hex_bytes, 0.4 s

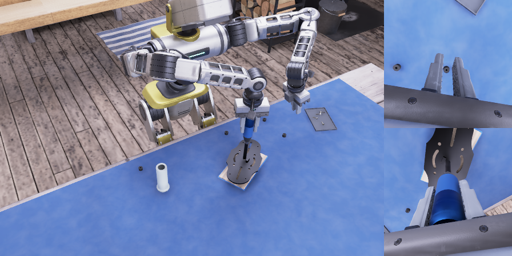R 199 889 965, 0 100 0, -100 0 -6, 35. L 426 971 1172, 22 97 11, 44 0 -90, 15. Base. Camera 1854, 0 68 74, 100 0 0

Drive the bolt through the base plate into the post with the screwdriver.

7FE7ED7F88067FD357C6A800800800800800800DCA800800800
